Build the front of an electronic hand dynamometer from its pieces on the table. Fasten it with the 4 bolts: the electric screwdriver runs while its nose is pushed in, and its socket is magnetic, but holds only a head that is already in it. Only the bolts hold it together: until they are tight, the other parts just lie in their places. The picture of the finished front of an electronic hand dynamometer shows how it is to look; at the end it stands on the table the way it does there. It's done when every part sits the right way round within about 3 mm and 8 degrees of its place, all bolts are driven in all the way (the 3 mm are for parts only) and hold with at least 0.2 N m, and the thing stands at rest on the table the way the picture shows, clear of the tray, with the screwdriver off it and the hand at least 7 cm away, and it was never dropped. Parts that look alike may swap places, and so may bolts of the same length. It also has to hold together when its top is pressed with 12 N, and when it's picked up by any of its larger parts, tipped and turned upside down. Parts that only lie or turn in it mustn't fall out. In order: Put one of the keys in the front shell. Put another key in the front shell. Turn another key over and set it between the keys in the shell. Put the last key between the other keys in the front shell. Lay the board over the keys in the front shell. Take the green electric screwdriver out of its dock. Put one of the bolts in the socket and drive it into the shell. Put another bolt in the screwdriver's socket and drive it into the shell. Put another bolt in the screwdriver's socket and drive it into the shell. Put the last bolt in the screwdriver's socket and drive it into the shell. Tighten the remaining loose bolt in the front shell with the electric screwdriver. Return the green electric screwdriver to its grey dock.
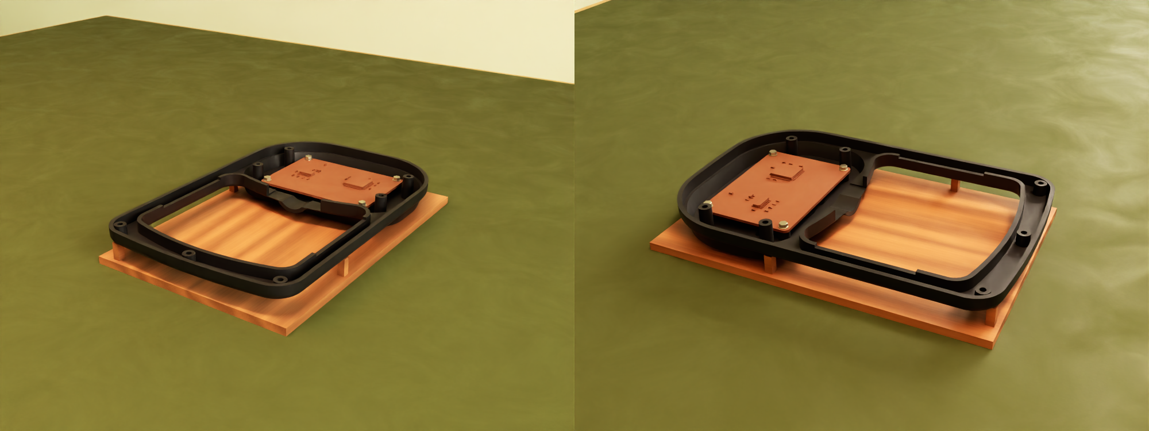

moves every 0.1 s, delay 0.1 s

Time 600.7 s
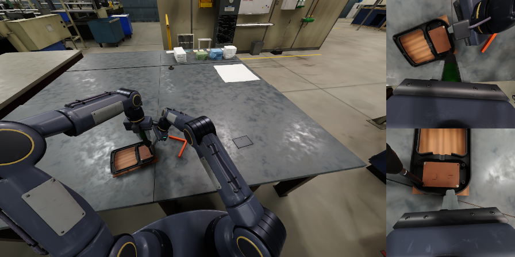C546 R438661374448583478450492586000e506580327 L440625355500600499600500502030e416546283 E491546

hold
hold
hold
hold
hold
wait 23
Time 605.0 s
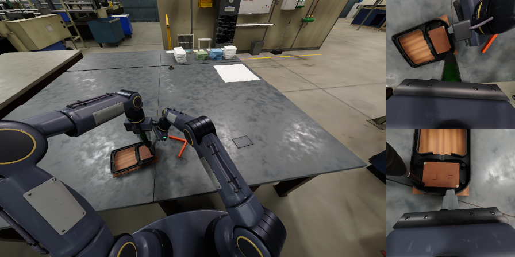C546 R438661374448583478450492586000e506580327 L440626355500600499600500502030e416546284 E491546

hold
hold
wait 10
L501500499
L500502499
L500503499
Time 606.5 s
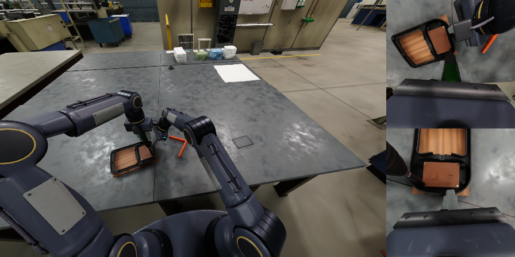C546 R438662374448583478450492586000e506580327 L440627355500600499600500502030e416547284 E491546

L500503499
L501505499
L500505499
L500504499
L500504499
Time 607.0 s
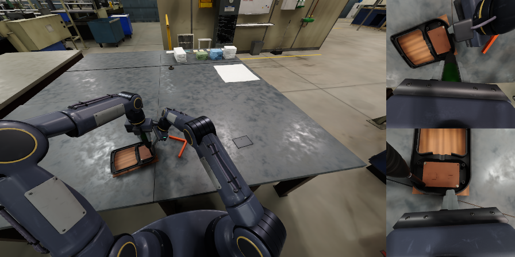C546 R437662374448583478450492586000e506580327 L440628355500600500600500502030e416547284 E491546

hold
hold
hold
hold
L500504499
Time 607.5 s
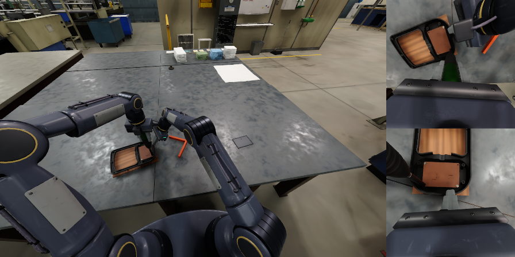C546 R437662374448583478450492586000e506580327 L440628356500600499600500502030e416547284 E491546

hold
hold
hold
hold
hold
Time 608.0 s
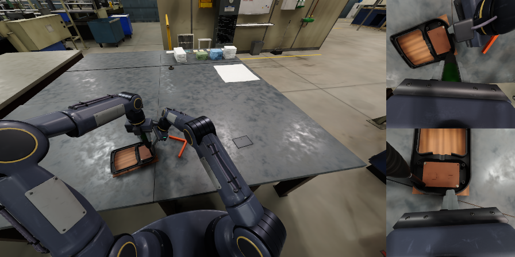C546 R437662374448583478450492586000e506580327 L440628356501600499600500502030e416547284 E491546

L500504499
hold
hold
hold
L500504499
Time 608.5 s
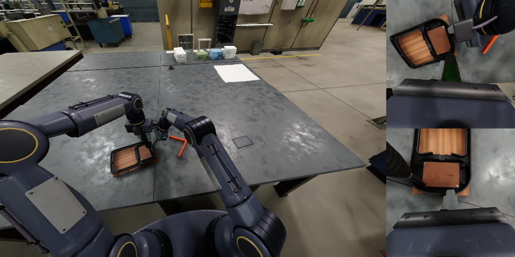C546 R437662374448583478450492586000e506580327 L440628356501600499600499502030e416547285 E491546

hold
hold
L501504499
hold
hold
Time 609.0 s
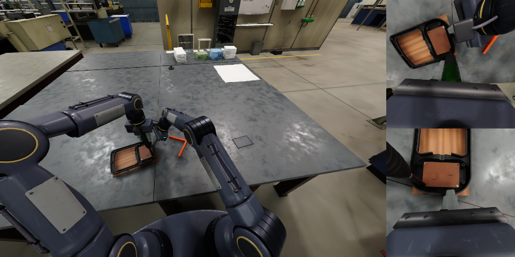C546 R437662374448583478450492586000e506580327 L440629356500600499600500502030e416547285 E491546

L500504499
hold
L500504499
hold
L500504499
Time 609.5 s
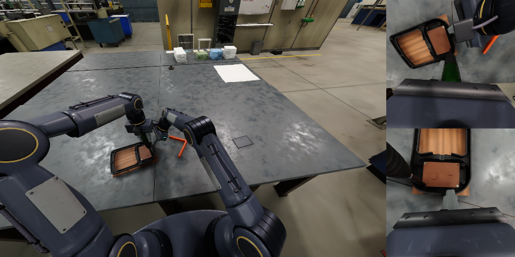C546 R437662374448583478450492586000e506580327 L440629356500600499600500502030e416547285 E491546

hold
hold
hold
hold
hold
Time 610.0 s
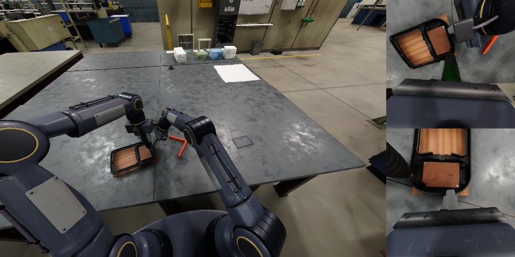C546 R437662374448583478450492586000e506580327 L440629356500600499600500502030e416547285 E491546

L500504499
hold
hold
hold
hold
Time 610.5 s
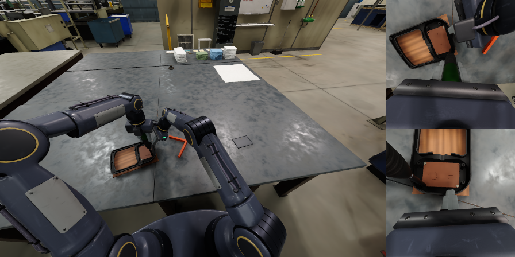C546 R437662374448583478450492586000e506580327 L440629356500600499600500502030e416547285 E491546

hold
hold
hold
hold
hold
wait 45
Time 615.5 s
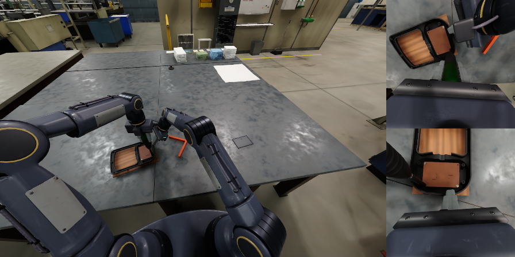C546 R437662374448583478450492586000e506580327 L440629356500600499600500502030e416547285 E491546

hold
hold
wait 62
L500496499e496502501
L500485499
L502473499
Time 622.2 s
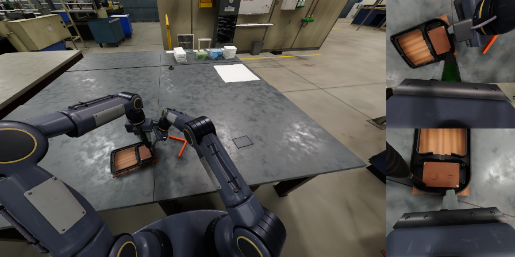C546 R438662374448583478450492586000e506580327 L440628355500600499600500502030e415547284 E491546

L508460499
R503494499 L514456500
R507483501 L519459500
R517470504501499499500e506483494 L519466500
R528465505503497497500 L516474500
